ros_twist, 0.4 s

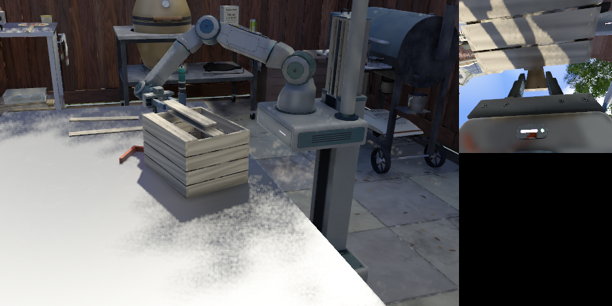R 551 -26 199, -26 97 1, -97 -26 2, 42. Base. Camera 855 1555 662, -30 -88 -37, -95 31 2

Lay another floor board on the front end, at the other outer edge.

twist: {linear: {x: -0.005, y: 0.000, z: 0.070}, angular: {x: -0.21, y: 0.73, z: 0.00}}
gripper: {position: 0.032}
cmd_vel: {linear: {x: 0.000, y: 0.000}, angular: {z: 0.000}}
